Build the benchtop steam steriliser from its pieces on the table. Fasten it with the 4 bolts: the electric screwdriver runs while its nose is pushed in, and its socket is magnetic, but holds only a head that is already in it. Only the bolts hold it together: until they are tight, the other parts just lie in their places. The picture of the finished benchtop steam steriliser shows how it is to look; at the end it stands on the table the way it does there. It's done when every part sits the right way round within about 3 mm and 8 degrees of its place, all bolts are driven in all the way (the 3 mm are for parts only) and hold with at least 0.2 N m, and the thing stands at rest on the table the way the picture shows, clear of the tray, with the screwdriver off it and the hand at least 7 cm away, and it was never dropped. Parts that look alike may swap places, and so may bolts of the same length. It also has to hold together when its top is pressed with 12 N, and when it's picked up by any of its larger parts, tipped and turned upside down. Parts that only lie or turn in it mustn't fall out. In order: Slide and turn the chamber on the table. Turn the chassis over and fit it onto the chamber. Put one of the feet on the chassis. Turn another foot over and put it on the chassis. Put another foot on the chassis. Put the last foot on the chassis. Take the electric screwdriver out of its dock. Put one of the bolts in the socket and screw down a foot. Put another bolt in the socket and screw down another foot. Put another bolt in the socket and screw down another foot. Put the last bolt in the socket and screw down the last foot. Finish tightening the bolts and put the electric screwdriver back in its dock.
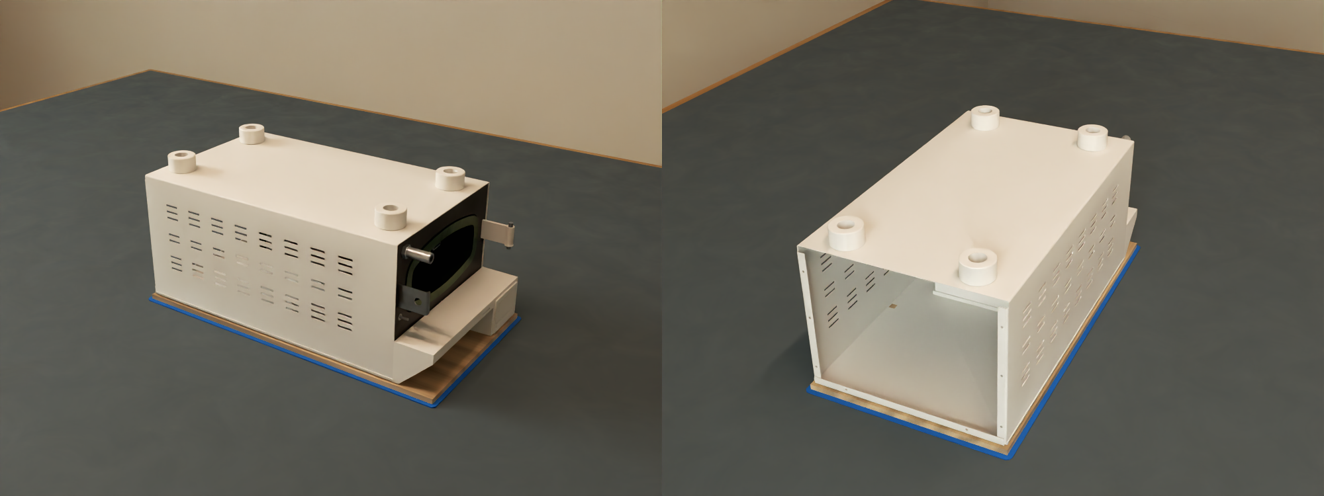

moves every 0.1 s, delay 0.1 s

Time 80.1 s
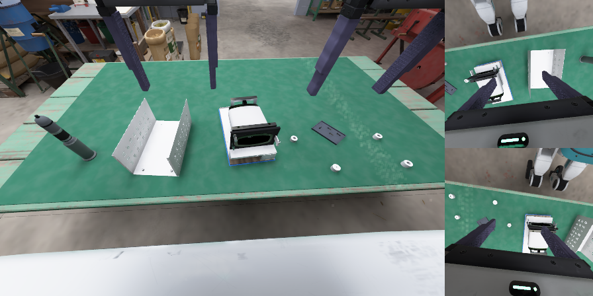C554 R564544318499600500400499494128e611480260 L479544321500600499400500494128e417502289

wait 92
R500497500 L500497500
R500490500e500490500 L500490500e500490500
R500483500e500481500 L500483500e500482500
R500478500e500476500 L500478500e499477500
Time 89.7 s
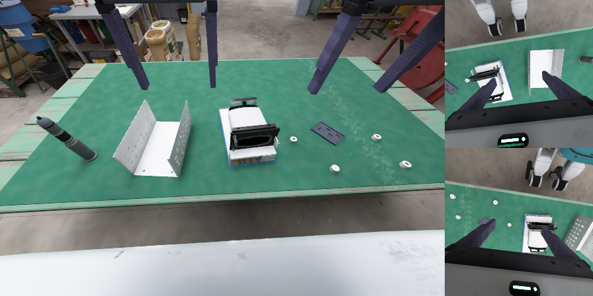C554 R564543318499600500400499494128e611480260 L479543321500600499400500494128e417502289

R500474500e501473500 L500474500e499473500
R500470500e501469501 L500470500e500469500
R500468500e502466501 L500468500e499468502
R500468500e503464502 L500469500e498467503
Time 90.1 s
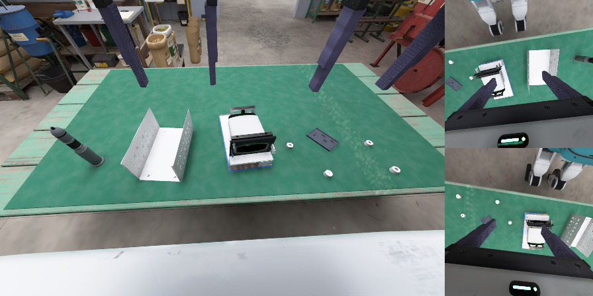C554 R564540318499600500400499494128e610478259 L479540321500600499400500494128e417499288

R500471500e505464504 L500471500e497468504
R500475500e507466505 L500474500e496471506
R500480500e508470505 L500480500e496476507
R500486500e508476505 L500486500e496483507
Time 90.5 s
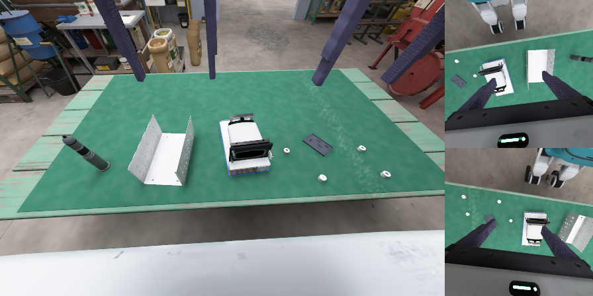C554 R564539318499600500400499494128e610478258 L479539321500600499400500494128e418498288

R500494500e508484505 Le496490507
R500499500 L500499501
hold
hold
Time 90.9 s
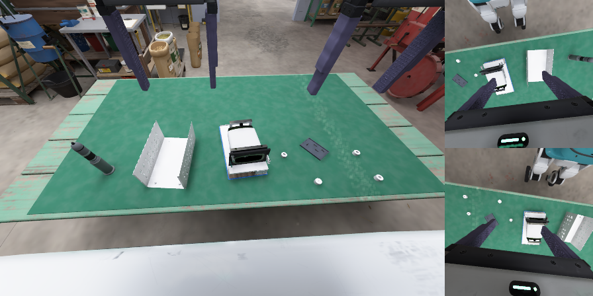C554 R564543318499600500400499494128e611480260 L479543321500600499400500494128e417502289

hold
hold
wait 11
R501500500
R505499501501501500500
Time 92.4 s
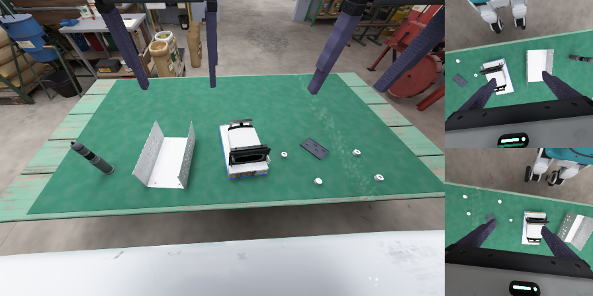C554 R564543318499600500400499494128e611480259 L479543321500600499400500494128e417501289

R513499501502502499500
R523498501503504499500
R533498501504506499500e518506484
R541500500505507499500
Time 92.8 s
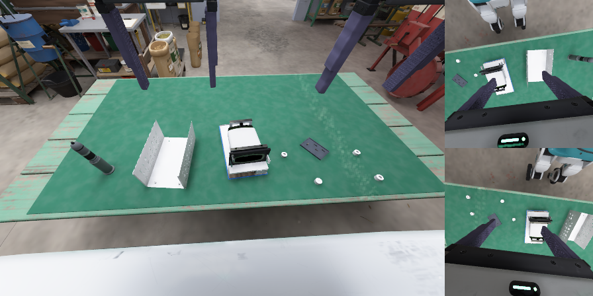C554 R572542318500600504400500499128e617482255 L479543321500600499400500494128e417501289

R547502498505507499500e523516476
R551506496505508499500
R551510494505508499500e526528473
R548517493505507500500
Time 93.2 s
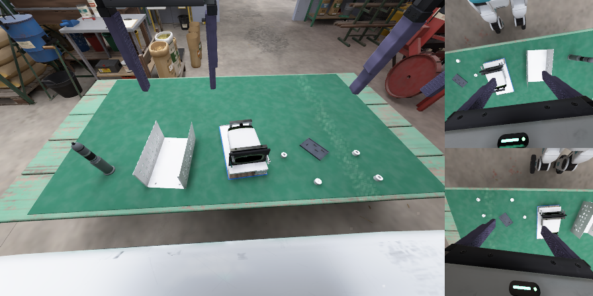C554 R593545317502599512401500510128e628493243 L479544321500600499400500494128e416502289

R543523493504506501500e524540479
R535530494503504501500
R524534498503502501500e517548491 L500500500
R512536503503499501500
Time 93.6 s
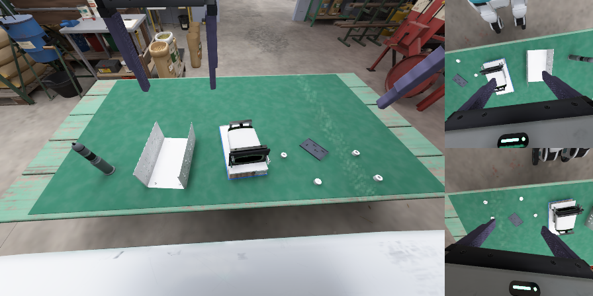C554 R610557315500598518402497518128e638515236 L479544321500600499400500494128e416502289

R501535507503497501500e507549506
R491533512503495501500e503547512
R482528517504493500500e499544519
R475523520505491499500
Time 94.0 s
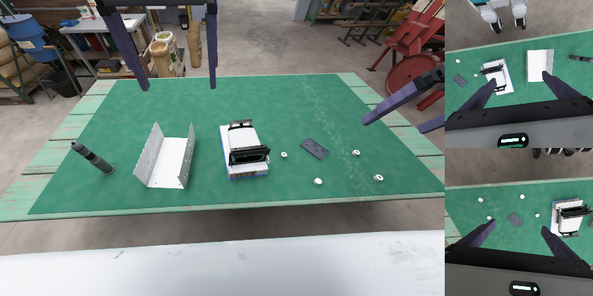C554 R609572319496597523401493512128e640536242 L479544321500600499400500494128e416502289

R469516522506490498500
R467511521506490498500
R467505520506491498500e489520527
R470501518505492498500
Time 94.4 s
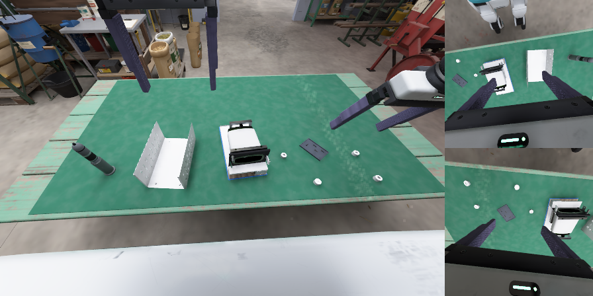C554 R595578328495595531400496496128e635550254 L479544321500600499400500494128e416502289

R475499514505493499500
R480499511504494499500
R486499507503496499500
R493499503
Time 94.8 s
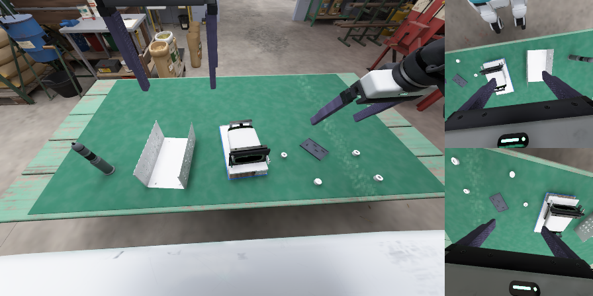C554 R585578334494593536401499486128e631553262 L479544321500600499400500494128e417502289

hold
hold
hold
hold
hold
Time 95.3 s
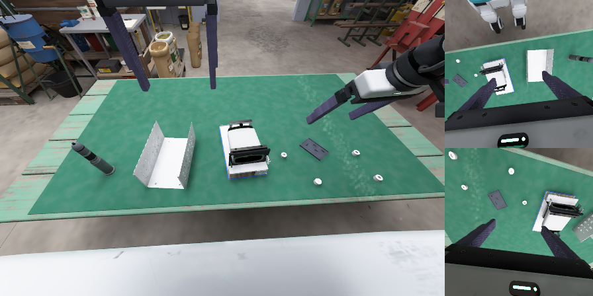C554 R584578335494593537401499485128e631553262 L479544321500600499400500494128e417502289

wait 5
R498500501
R491503505e498498507
R482508511e494499514
R471512516500499500500e487503522
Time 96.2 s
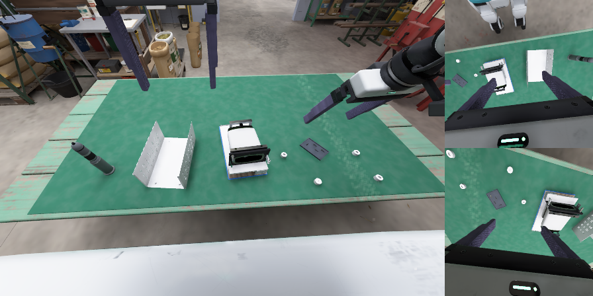C554 R580579337494593537401499485128e629553265 L479543321500600499400500494128e417501289

R464516518500499500496e482506527
R461518520
R459519521
R459520521501500500506
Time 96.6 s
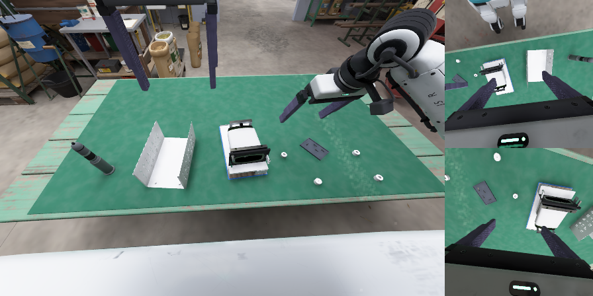C554 R563587345494593536401500484124e619557279 L479543321500600499400500494128e417501289

R460520521
R460519522
R460519523
R459519523
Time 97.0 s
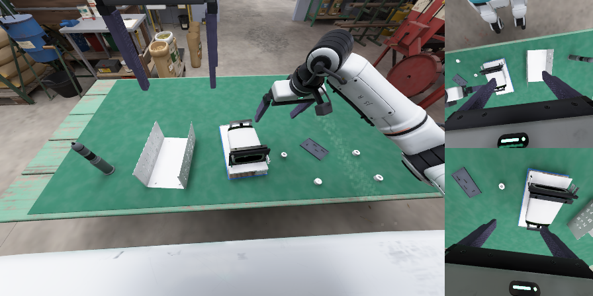C554 R545596355494593536401500485124e604562290 L479543321500600499400500494128e417501289

R458518522
R460517520e464507515
R464516518
R473512514
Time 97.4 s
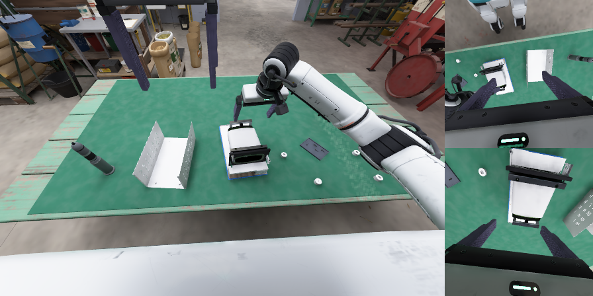C554 R527604364494593536401500485124e588564297 L479544321500600499400500494128e417502289

R483508510
R492504505
hold
hold
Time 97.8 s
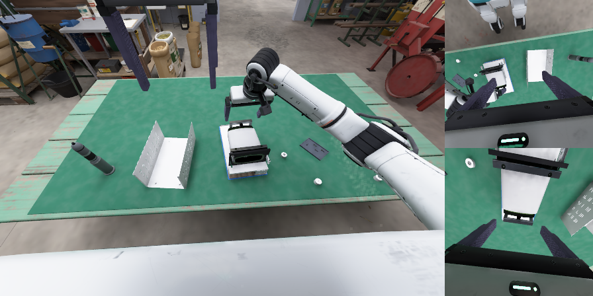C554 R522606366494593537401500485124e583564298 L479544321500600499400500494128e417502289

hold
hold
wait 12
R500504501
R500512505
